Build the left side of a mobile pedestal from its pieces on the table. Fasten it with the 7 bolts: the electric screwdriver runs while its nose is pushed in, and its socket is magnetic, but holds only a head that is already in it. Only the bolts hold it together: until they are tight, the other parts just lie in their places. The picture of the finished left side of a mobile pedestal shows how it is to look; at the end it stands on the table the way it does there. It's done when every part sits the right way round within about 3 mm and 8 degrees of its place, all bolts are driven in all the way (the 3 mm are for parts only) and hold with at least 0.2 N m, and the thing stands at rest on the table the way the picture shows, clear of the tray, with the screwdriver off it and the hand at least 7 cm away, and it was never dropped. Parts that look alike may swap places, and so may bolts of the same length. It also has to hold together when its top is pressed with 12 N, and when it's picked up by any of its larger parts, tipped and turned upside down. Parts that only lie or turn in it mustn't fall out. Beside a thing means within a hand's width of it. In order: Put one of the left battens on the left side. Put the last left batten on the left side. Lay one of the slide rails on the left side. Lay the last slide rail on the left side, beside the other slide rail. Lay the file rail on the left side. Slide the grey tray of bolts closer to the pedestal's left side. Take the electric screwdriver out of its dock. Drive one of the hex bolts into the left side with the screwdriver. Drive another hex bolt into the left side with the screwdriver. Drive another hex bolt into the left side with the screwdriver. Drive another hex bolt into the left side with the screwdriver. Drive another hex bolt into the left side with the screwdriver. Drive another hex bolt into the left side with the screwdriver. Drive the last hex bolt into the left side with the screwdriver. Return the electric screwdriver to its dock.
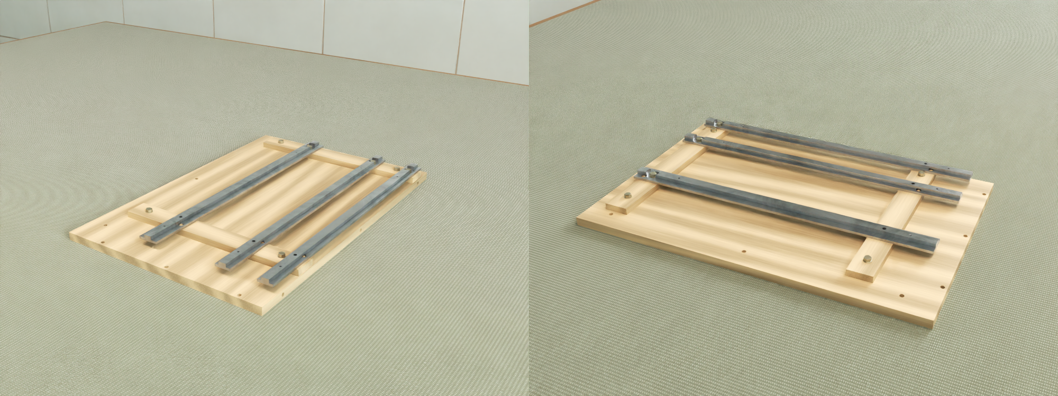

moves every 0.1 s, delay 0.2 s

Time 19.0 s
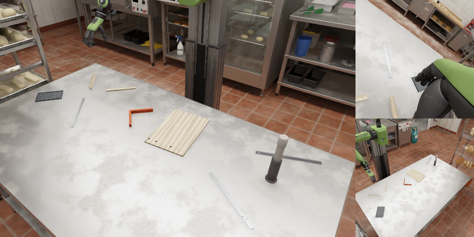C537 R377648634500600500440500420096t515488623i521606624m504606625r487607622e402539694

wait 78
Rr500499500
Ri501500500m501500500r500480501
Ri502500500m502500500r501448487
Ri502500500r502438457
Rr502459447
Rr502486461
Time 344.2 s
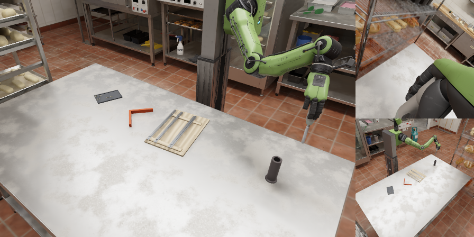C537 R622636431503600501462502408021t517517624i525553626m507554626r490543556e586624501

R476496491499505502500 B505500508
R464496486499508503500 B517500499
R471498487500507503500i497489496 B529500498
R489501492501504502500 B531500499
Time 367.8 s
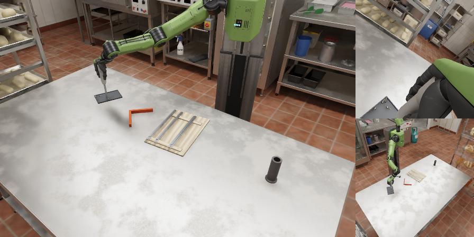C537 R389675582495600508430491570021t515517624i523552626m505554625r490543556e469630606

R500492502
Ri497487494
hold
hold
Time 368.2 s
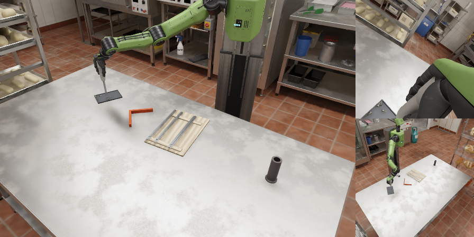C537 R388672583495600508432491573021t515517624i524552625m505554625r490543556e468628606

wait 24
R502500498
R506505494500499500500
R509509492500498500500i496487494
R507510494500498500500
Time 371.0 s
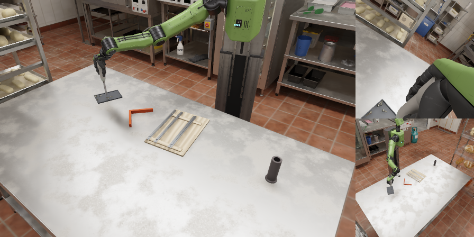C537 R389673582495600508432491572021t515517624i524552625m505554625r490543556e469629606

R503508497500498500500i497487494
R500505499i499487494m501491495
R499502499500499500500
R499500498500498500500
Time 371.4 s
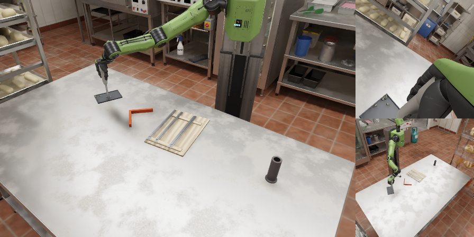C537 R391677581494600508430491571021t514517624i523552625m505553625r490543556e470631606

R498500498500498500500i496487494m499492496
R497500498500497500500
R497500497500497500500t502521496
R496500497500496500500i497487494
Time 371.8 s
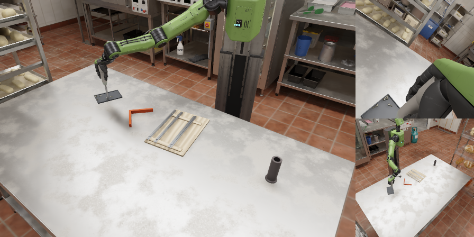C537 R390677580495600508428491568021t514517624i523552625m507554625r490543556e470631606

R495500497500495500500
R494500496500495500500t503521496
R494500496499495500500m499491496
R494500495499495500500
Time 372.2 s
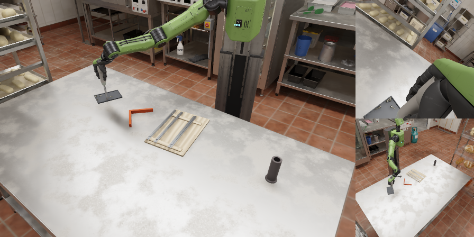C537 R388677579495600507423491563021t514517624i523552625m507554625r490543556e470631605

R494501496500494500500
R494501495500494501500
R494500495500495501500t503521496
R494501496500495500500
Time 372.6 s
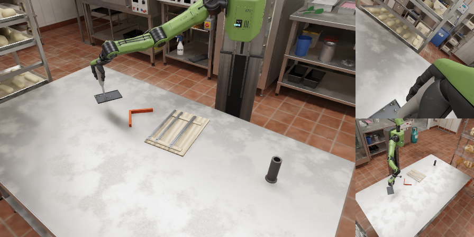C537 R386677577494600507418491557021t514516624i523552625m506554626r490543556e469630604

R494501496500495500500
R494501495500494500500
R494501495499494501500t504521496
R494501495499495501500
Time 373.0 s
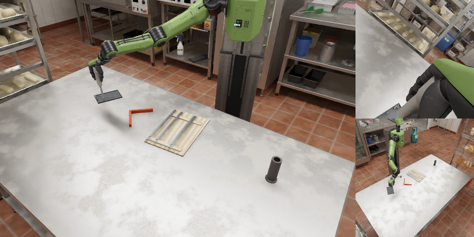C537 R383677575494600506414492550021t514516624i523552625m506554626r490543556e469629603

R495500496500496500500
R496500497500496500500i497488494
R496500497500497501500
R497500497499497501500
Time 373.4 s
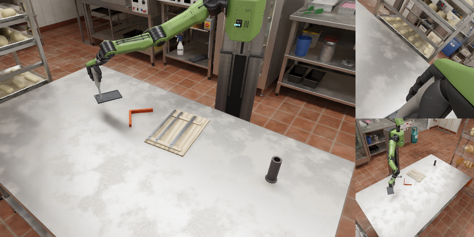C537 R381677574494600506411492545021t515516624i523552625m506553626r490543556e469628601

R498500497i498488495
R498500498500498500500
R499499498t503521496
R499497498m499491495
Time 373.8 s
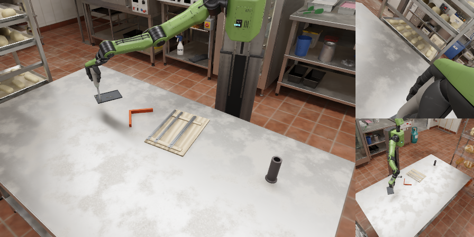C537 R380677573493600506410492542021t515517624i523552625m506554626r490543556e469628601

R500495499499501500500
R499492502499502500500i497487494
R498489505500503501500
R497487508500503501500
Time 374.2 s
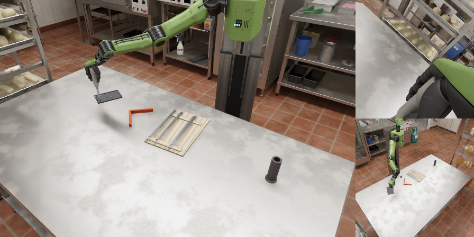C537 R380676573494600505410492543021t515517624i523552625m506553625r490543556e468627601

R497489508500503500500t502521496
R498493505
R500497502500501500500
hold
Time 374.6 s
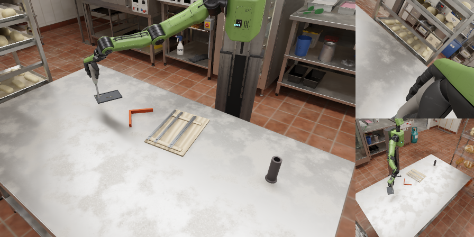C537 R378672575493600506412491546021t515516624i523552625m506553625r490543556e467625602

hold
hold
Ri497488495
hold
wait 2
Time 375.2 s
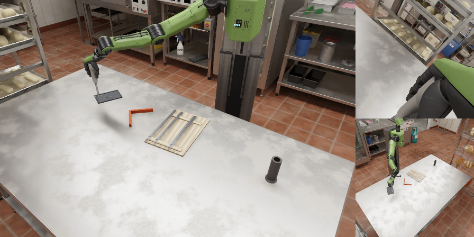C537 R378672576493600506412491546021t515517624i522553625m506553625r490543556e467625602

hold
hold
Rt501521496
hold
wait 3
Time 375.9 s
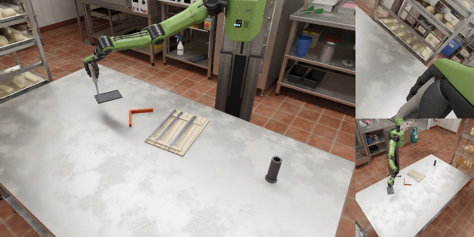C537 R378672576493600506412491546021t515517624i522553625m506554626r490543556e467625602

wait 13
R501494499
R501489499
R501483499i499488495
R501478500501501500500
R501477500
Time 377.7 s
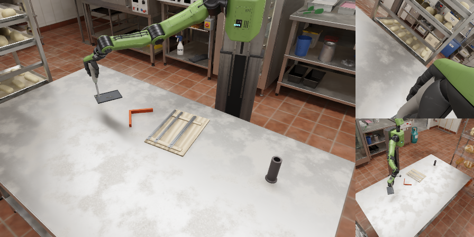C537 R379669575493600506412491546021t515517624i522552625m506554626r490543556e467625602

R501479501i496489495
R501486500
hold
hold
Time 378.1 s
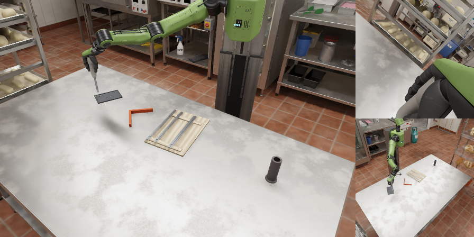C537 R379661576493600507412491547021t515517624i524552625m506554626r490543556e466622602

hold
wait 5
B500500498
R498498506500501500500 B500500488
R493498519501504500500t502521496 B500500470
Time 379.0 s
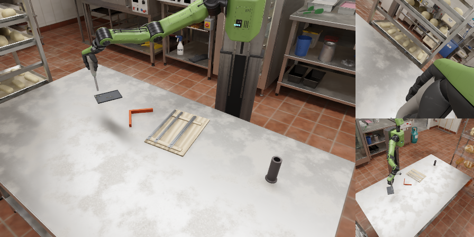C537 R379661575493600507412491547021t515517624i524552625m506554626r490543556e466622603

R487498537502507499500 B500500452
R485499548502508499500 B500500442
R490499543501507499500 B500500441
R497498523 B500500448
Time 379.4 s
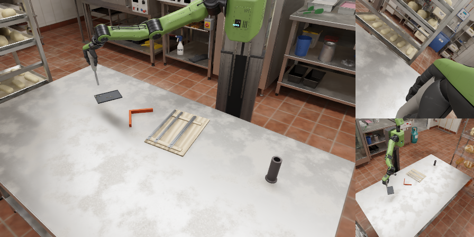C537 R373661606496599510421490561021t515517624i524552625m506554626r490543556e463619620

R502498495500500500500 B500500463
R504497469500495501500 B500500482
R506498451499492502500
R506499452499492501500
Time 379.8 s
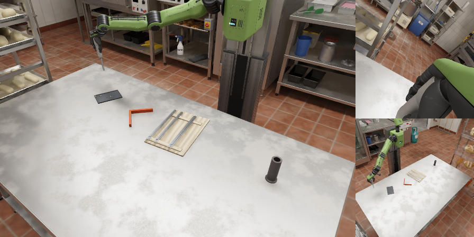C537 R373661642498599511433491573021t515517624i524552625m506554626r490543556e464618635

R505498467499494501500
R503498484499497500500
R501498495499499500500
hold
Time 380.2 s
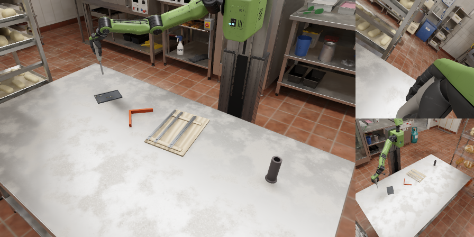C537 R375661626495599509426490566021t515517624i524552625m506554625r490543556e466622631

hold
hold
hold
hold
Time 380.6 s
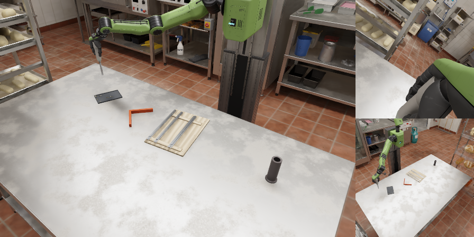C537 R375661625495600508425491566021t515517624i524552625m506554625r490543556e466622631

hold
Rt503521496
hold
hold
Rt502521496
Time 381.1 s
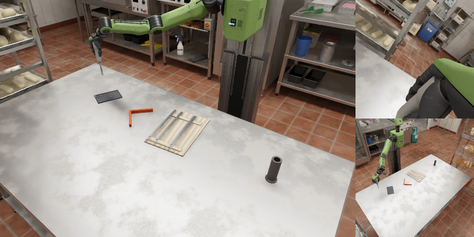C537 R375661625495600508425491566021t515517624i524552625m506553625r490543556e466622631

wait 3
R501501497499501501500
R502503494498502503500
R503505491497503504500
R503506489497503505500
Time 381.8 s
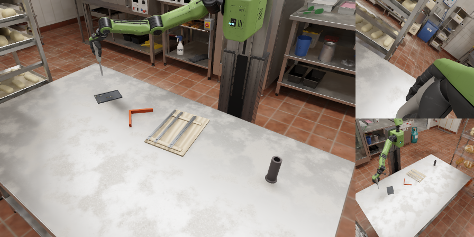C537 R375662624493600507426490567021t515517624i524552625m506553625r490543556e466623631

R505508485495504507500
R507511482494505509500
R509514479492506511500
R511516478490506513500
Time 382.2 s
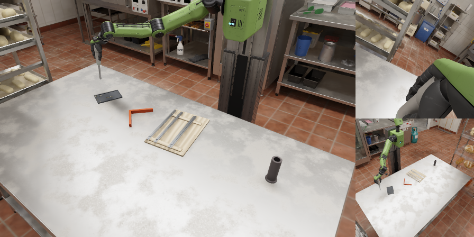C537 R376665618484599501432488572021t515517624i524552625m506553625r490543556e468628632

R513516478488505513500
R514515481488504513500
R515514483487504512500
R517513485486503512500
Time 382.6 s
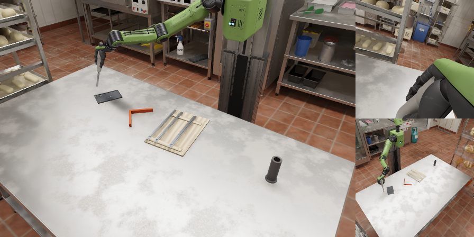C537 R381672609465593488440487579021t515517624i524552625m506553625r490543556e474636638

R518513487485503511500
R519513490484503510500
R519514493484503508500
R520515495483502507500
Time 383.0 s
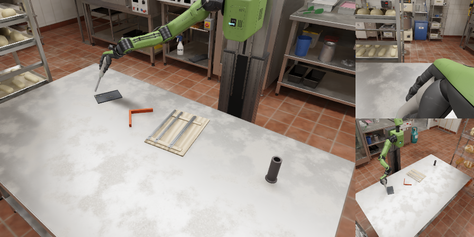C537 R387678603450582472445495583021t515517624i524552625m506554625r490543556e480641647

R521516497483502506500
R522516499482502504500
R522514500483502503500
R521512501484502502500
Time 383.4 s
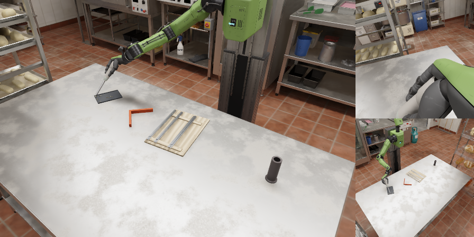C537 R395683602441568456448510585021t515517624i524552625m506554625r490543556e485642657

R518510500487502500500
R515510500490502499500
R511510500493501499500
R508510502496500498500
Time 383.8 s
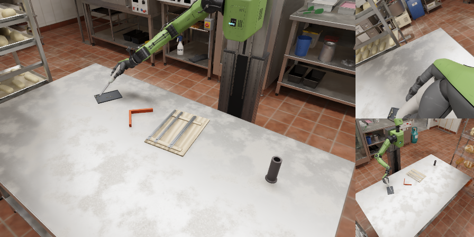C537 R403687602439557445450526583021t515517624i524552625m506554625r490543556e488641664

R506510502498500498500
R505509502498500498500
R504506501
hold
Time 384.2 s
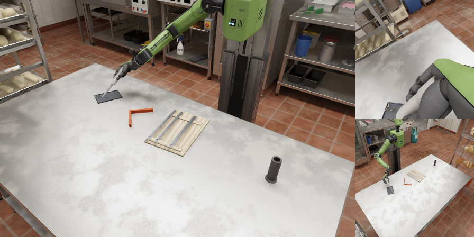C537 R405691603439555443451531582021t515517624i524552625m506554626r490543556e490641665

Rm500490495
hold
hold
Rm499491495
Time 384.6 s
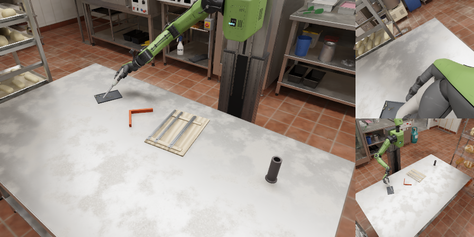C537 R405692603440555443451531581021t515517624i524552625m507554626r490543556e490641666

Rt503521496
hold
hold
hold
hold
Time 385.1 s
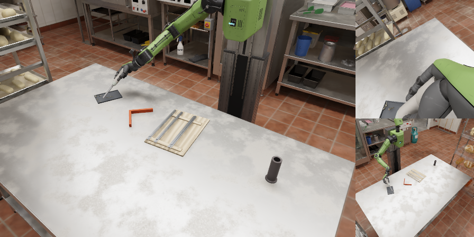C537 R405692603440555443451531582021t515517624i524552625m507554626r490543556e490642665

hold
Rm498490495
hold
Rt503521496
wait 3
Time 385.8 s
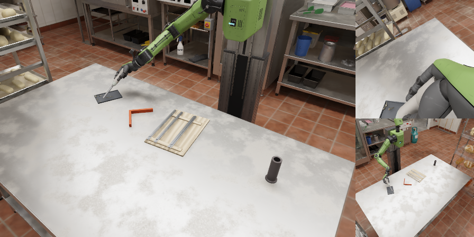C537 R405692603440555443451531582021t515517624i524552625m506554626r490543556e490642665

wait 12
R498500499501499500500
R495502498501496500500
R493503497501495501500
R493503498501495501500
R493503496501496500500
R494504495
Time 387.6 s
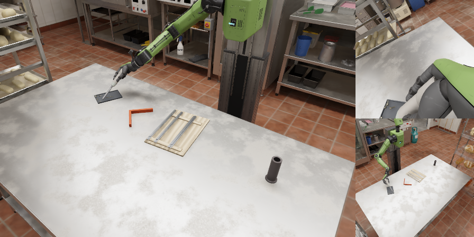C537 R403693602442556441447529579021t515517624i524552625m506554626r490543556e490642664

R497503496
hold
R501500500
Rt502521496
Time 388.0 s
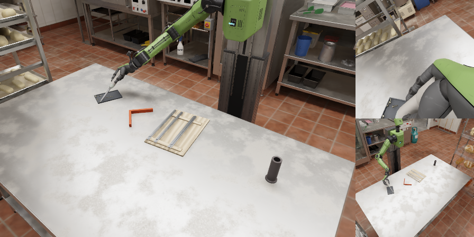C537 R401695600444556439445529578021t516517624i524552625m506553625r490543556e490644662

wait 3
Rt501521496
R501500499
Ri497489495
R501499498
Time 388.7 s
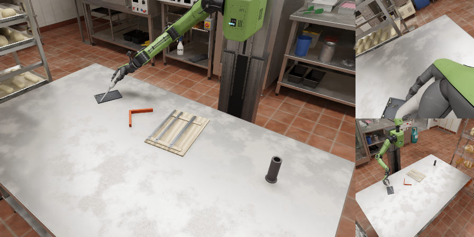C537 R401695600444556439445529578021t516517624i524552625m506553625r490543556e490644662

R500499498
R500500498
hold
R501500500
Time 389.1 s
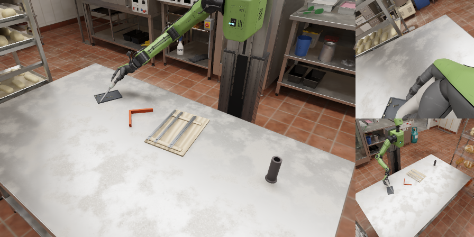C537 R401695600444556439445529578021t515517624i524552625m506554626r490543556e490644661

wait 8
R500500499
R500500498
R500500498
R499499498
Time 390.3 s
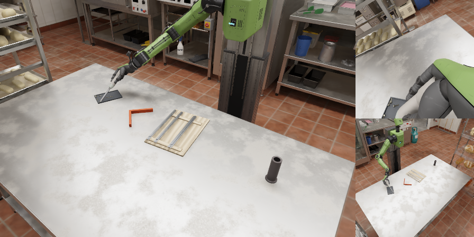C537 R400695600444556439445529578021t515517624i524552625m506554626r490543556e490644661

R499499497501500500500
hold
R500499498
R499499498
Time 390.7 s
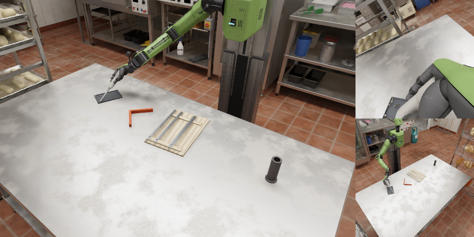C537 R400695599444557440445529578021t515517624i523552625m506554626r490543556e490645660

R499499497t501520496
R499500498i497490496
hold
hold
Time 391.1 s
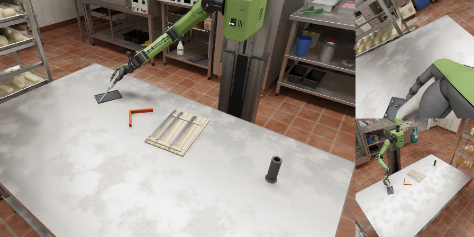C537 R400694599444557440445528578021t515517624i523552625m506554626r490543556e490645660

hold
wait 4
R499500498501499500500
R498500499501498500500t501520496
R498498499
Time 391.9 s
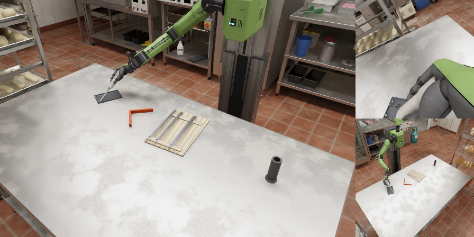C537 R400694599444557440444528578021t515517624i522553626m506554626r490543556e490645660

R499496498501499500500
R499495497
R499494497500499501500t501520496
R500495498
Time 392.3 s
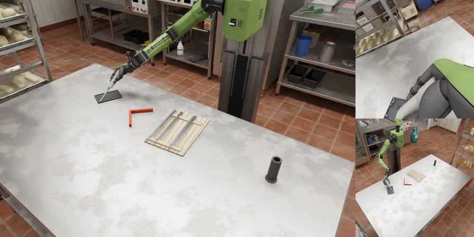C537 R399693598444557440443526578021t514517624i522553626m506554626r490543556e489644660

hold
R501498500500500500500
Rt503520496
R502499502
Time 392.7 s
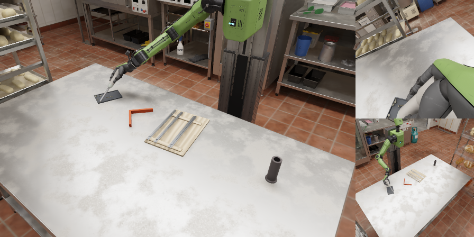C537 R399692598445557439442526577021t513517624i522552625m506554626r490543556e489644660

R503499504
R504498505
R504498505500499500500
R504500505
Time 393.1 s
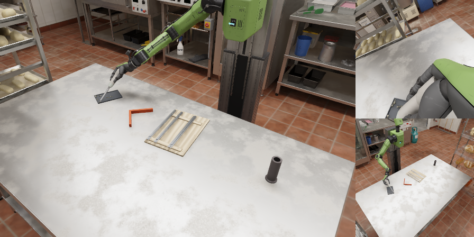C537 R400692599444557439442526577021t514517624i522552625m506554626r490543556e489643662

R504502505
R503501506
R502499507500500500500
R501498506
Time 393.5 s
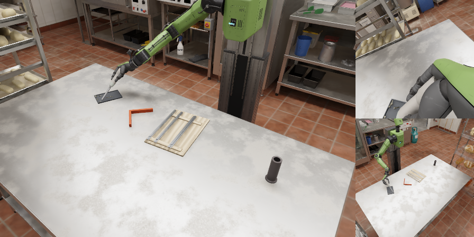C537 R401692602445557439442525577021t514517624i522552625m506554626r490543556e489641665

R500499506
R500499504500499500500
Rt503520496
R501499500500500500500
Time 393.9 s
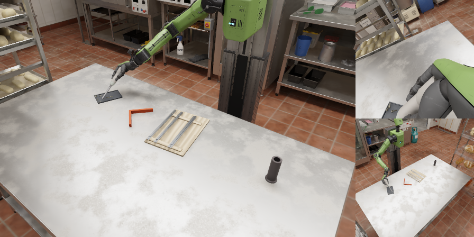C537 R401692604444557439441525577021t514517624i522552625m506554626r490543556e489639667

hold
hold
hold
R501500500
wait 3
